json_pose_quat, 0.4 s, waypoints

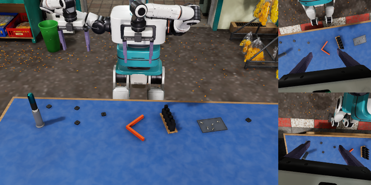R 281 -335 357, 0 3 -100, 9 100 3, 126. L 442 11 392, 1 0 -100, -1 100 0, 109. Base. Camera 1529 54 1082, -77 -2 -64, -4 100 1
{"right": {"position": [0.281, -0.335, 0.357], "rotation": [0.001, 0.045, 0.999, 0.016], "gripper": 0.126}, "left": {"position": [0.442, 0.011, 0.392], "rotation": [0.006, -0.006, 1.000, -0.001], "gripper": 0.109}, "base": [0.000, 0.000, 0.000]}

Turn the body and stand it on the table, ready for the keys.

{"right": {"position": [0.297, -0.280, 0.368], "rotation": [-0.045, 0.349, 0.929, 0.112], "gripper": 0.052}, "left": {"position": [0.452, 0.056, 0.324], "rotation": [0.006, -0.041, 0.999, -0.001], "gripper": 0.067}}
